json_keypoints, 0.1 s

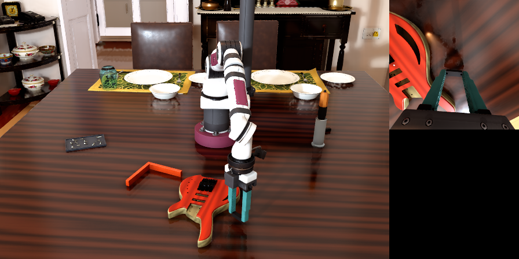R 524 64 796, 1 0 -100, 74 67 0, 38. Camera 1430 4 1467, -90 -6 -42, -6 100 -1
{"arm": {"points": [522.9, 64.9, 915.8, 501.9, 45.0, 795.8, 545.2, 83.8, 795.9]}}

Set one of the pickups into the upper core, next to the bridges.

{"arm": {"points": [512.4, 50.9, 939.0, 495.1, 32.8, 819.1, 529.1, 68.3, 818.9]}}
